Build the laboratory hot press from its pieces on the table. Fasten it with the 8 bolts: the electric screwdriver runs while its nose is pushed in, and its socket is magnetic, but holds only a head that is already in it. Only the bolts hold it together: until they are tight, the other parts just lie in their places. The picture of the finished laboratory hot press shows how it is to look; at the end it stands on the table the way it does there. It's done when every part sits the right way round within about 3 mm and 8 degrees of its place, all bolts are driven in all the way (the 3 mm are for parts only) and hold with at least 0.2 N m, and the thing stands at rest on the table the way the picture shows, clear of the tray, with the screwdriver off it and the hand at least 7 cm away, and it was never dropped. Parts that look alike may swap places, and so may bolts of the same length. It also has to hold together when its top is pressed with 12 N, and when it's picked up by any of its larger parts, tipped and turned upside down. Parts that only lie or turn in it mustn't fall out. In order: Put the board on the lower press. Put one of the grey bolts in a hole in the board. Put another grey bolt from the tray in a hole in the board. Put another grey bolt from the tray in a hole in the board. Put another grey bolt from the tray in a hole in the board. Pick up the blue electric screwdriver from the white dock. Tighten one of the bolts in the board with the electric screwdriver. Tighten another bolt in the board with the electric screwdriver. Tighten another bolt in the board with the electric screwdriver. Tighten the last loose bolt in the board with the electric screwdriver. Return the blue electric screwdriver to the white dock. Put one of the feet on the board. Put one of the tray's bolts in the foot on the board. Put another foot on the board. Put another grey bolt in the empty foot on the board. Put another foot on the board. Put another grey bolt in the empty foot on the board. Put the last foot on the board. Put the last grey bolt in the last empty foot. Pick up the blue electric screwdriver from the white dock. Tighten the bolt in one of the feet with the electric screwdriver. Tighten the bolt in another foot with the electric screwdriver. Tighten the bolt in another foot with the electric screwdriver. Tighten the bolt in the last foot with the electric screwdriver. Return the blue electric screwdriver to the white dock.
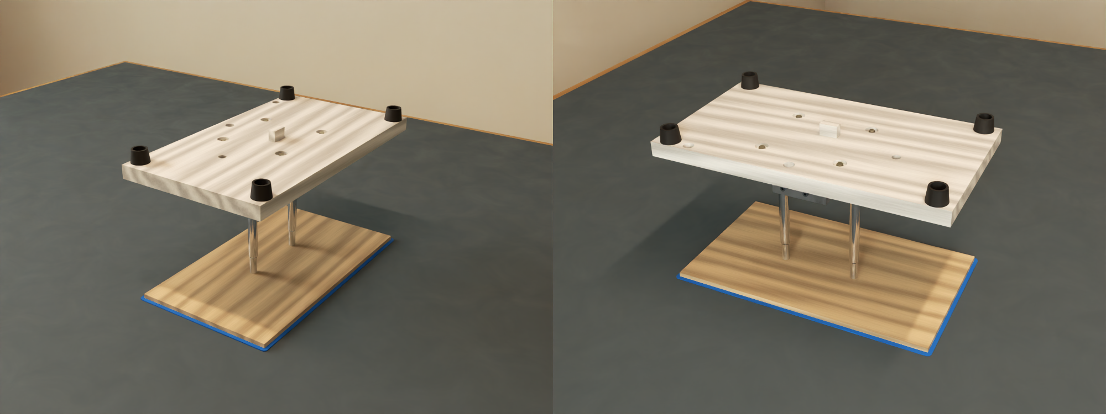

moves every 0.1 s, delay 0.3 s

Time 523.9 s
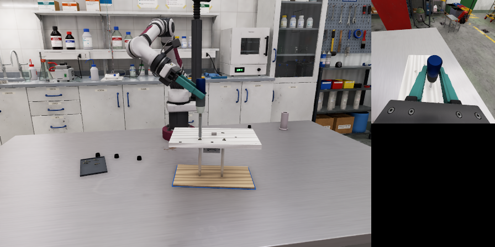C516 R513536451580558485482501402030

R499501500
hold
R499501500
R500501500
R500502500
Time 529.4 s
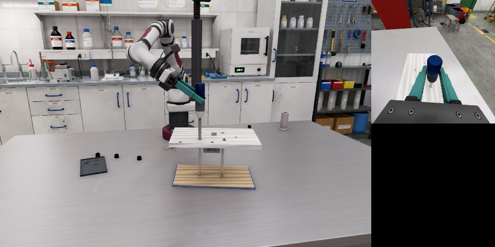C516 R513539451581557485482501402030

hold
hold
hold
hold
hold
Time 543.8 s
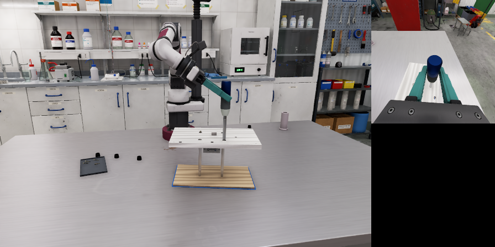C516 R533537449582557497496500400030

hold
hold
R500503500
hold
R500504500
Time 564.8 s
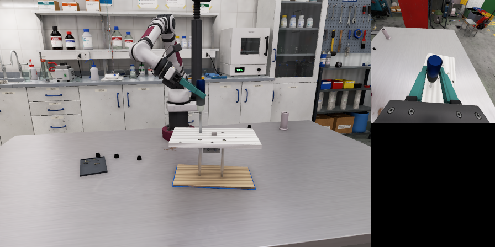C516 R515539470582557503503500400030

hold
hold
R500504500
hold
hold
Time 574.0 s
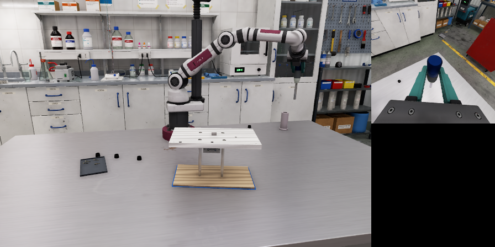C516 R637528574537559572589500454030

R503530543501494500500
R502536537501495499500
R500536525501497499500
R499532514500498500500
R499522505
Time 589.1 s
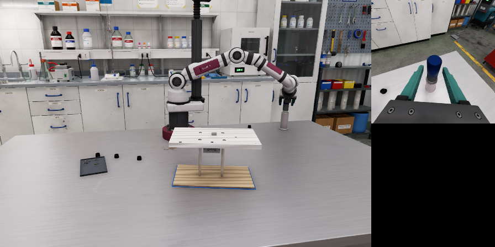C516 R639575602527557577594500467050

R487482494499497501482
R479481503499494500500
R470479509499491500500
R462479513499489501500
R457483515499487501500
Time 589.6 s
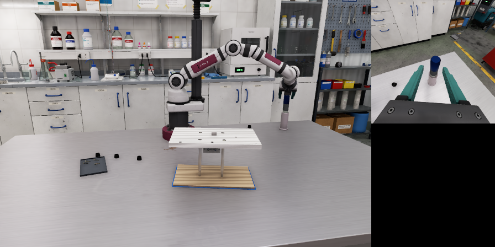C516 R633563594526558577595500468050

R454494517500486501500
R453507518501486501500
R456523515501487501500
R462535512502489501500
R469543510502490501500
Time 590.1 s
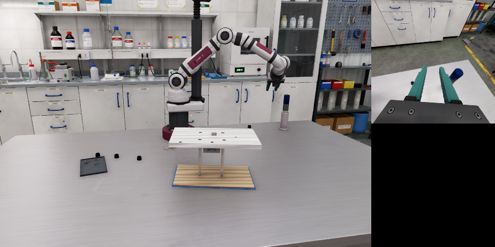C516 R613555601511559580599500487032

R475547508501492501500
R483549505501495501500
R490547503501497501500
R495544502
R499540501
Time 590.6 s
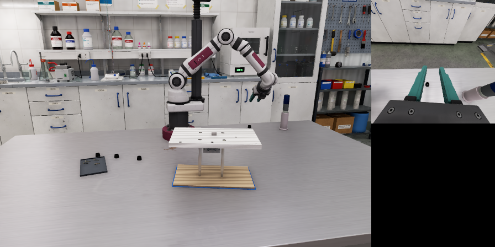C516 R594574608496557582600500505032

R501535500
R500528499
R500517499
R500508500
hold
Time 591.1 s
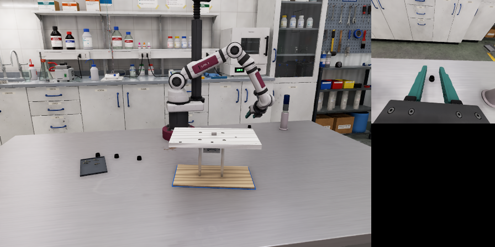C516 R592597609493555583600501508032

hold
hold
hold
hold
hold
hold
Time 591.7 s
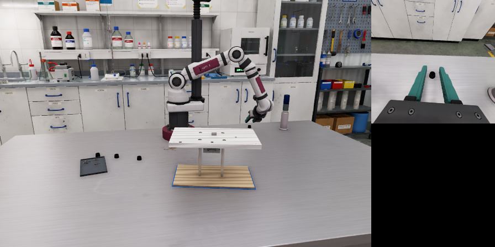C516 R591602609493556583600501508032

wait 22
R500501499
R500503499
R500508500
R500512501
R500513500
R500512500
R500508500
R500504500
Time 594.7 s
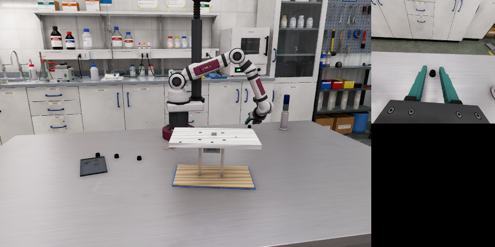C516 R591605609493556583600501508032

hold
hold
R500500500500500500468
hold
hold
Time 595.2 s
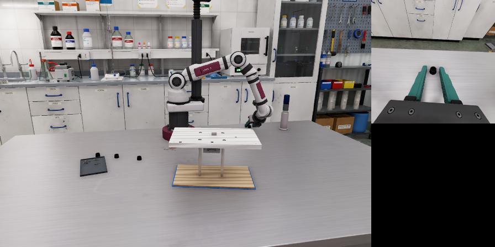C516 R591608609493556583600501508032

hold
hold
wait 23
R500496500
R500487499
R501482497
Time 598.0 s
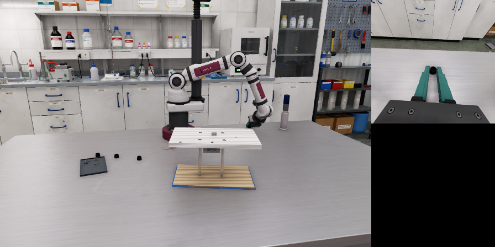C516 R591608609493556583600501508018

R504485493500502500500
R509488486500505500500
R516490475500508500500
R520489465500511500500
R520488459500513499500
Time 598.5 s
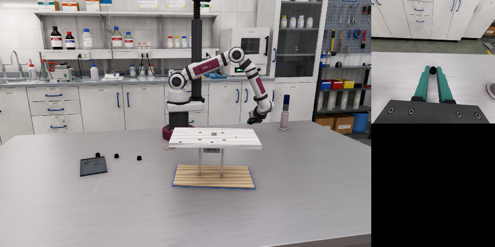C516 R593602606495556583600501505018

R519488456500513499500
R518488454500513500500
R516488453500513500500
R513488452499513500500
R511488451499513500500
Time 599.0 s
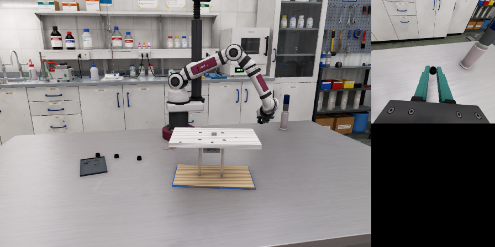C516 R603595585513556582599500484018

R509489451500513500500
R507489450500513500500
R505489450500513500500
R503489450500513500500
R500489450499513499500
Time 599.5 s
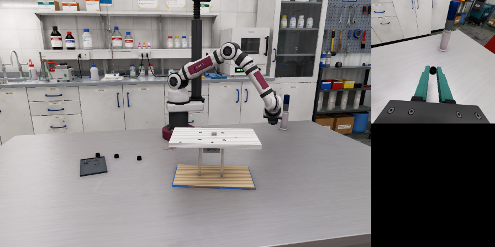C516 R609589559532556576592500461018

R497489450499512500500
R495490450500512500500
R493490450500512500500
R491490451499512500500
R489490452499512500500
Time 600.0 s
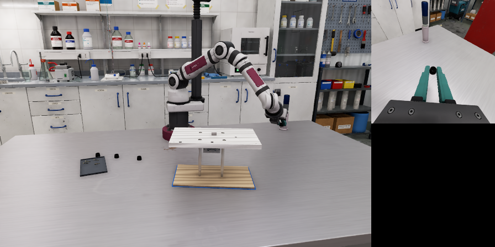C516 R608583531549556567580500441018

R487489452500512500500
R485489452500512500500
R483491453500512500500
R481491454499512500500
R479491454499512500500
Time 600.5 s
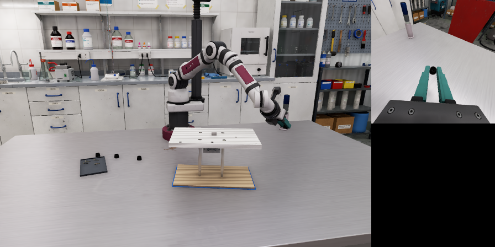C516 R601576502564556553564500423018

R477491456500511500500
R474490457500511500500
R472490458500512500500
R471490459500512500500
R470490460500511500500
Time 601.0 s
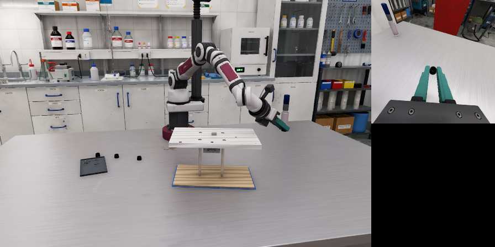C516 R590572480573556540548501412018

R468491462499511500500
R467491463499511500500
R465491464500511500500
R465492466500510500500
R467492470500510501500
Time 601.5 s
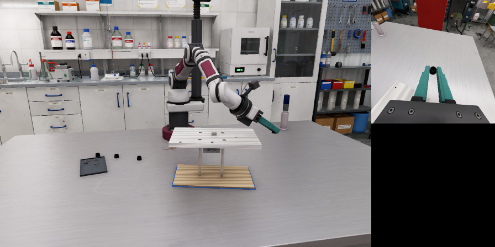C516 R573566458580556524528500404018

R472495476500508501500
R481502484500505500500
R490509491499503500500
R497514496499502500500
R499513499
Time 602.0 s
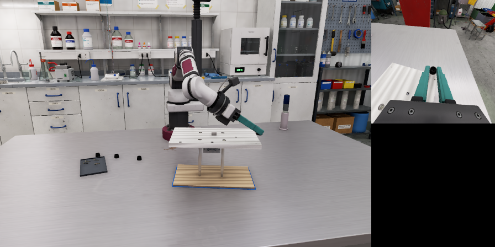C516 R556563443582556511512501401018

R500507500
hold
hold
hold
hold
